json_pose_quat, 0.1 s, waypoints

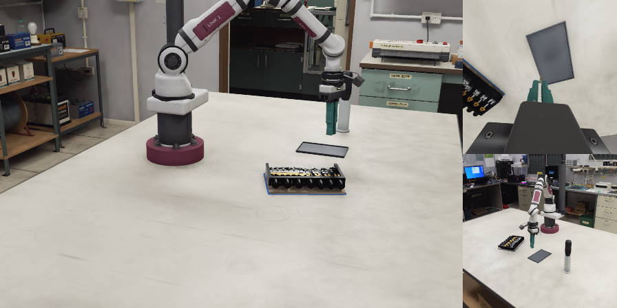R 427 177 80, 6 -5 -100, 40 92 -3, 6. Camera 661 -1350 532, -32 89 -33, 94 34 1
{"arm": {"position": [0.427, 0.177, 0.080], "rotation": [0.033, 0.201, 0.979, -0.021], "gripper": 0.006}}

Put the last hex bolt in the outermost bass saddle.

{"arm": {"position": [0.433, 0.140, 0.097], "rotation": [0.126, 0.255, 0.956, -0.071], "gripper": 0.000}}
